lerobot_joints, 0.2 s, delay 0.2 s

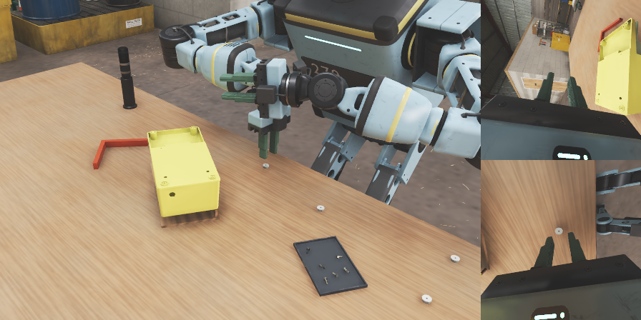R joints 112 23 -94 125 -101 89 13, 348 -47 50, 1 0 -100, -100 0 -1, 28. L joints 106 45 -74 118 -120 16 -68, 537 2 296, 43 -90 -10, -1 10 -100, 28. Torso joints 353. Base. Camera 1160 668 656, -61 -61 -51, -71 70 0
{"right_j1.pos": 111.7, "right_j2.pos": 22.8, "right_j3.pos": -94.2, "right_j4.pos": 125.2, "right_j5.pos": -101.4, "right_j6.pos": 88.6, "right_j7.pos": 12.6, "right_grip.pos": 26, "left_j1.pos": 106.2, "left_j2.pos": 45.1, "left_j3.pos": -74.0, "left_j4.pos": 118.4, "left_j5.pos": -120.4, "left_j6.pos": 16.2, "left_j7.pos": -68.3, "left_grip.pos": 25, "t1.pos": 353.2, "forward.pos": 0.0, "left.pos": 0.0, "turn_left.pos": 0.0}

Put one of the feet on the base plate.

{"right_j1.pos": 111.7, "right_j2.pos": 22.9, "right_j3.pos": -94.2, "right_j4.pos": 125.2, "right_j5.pos": -101.5, "right_j6.pos": 88.6, "right_j7.pos": 12.5, "right_grip.pos": 26, "left_j1.pos": 105.9, "left_j2.pos": 44.3, "left_j3.pos": -73.8, "left_j4.pos": 117.9, "left_j5.pos": -120.8, "left_j6.pos": 16.1, "left_j7.pos": -68.3, "left_grip.pos": 25, "t1.pos": 353.2, "forward.pos": 0.0, "left.pos": -0.3, "turn_left.pos": 0.0}
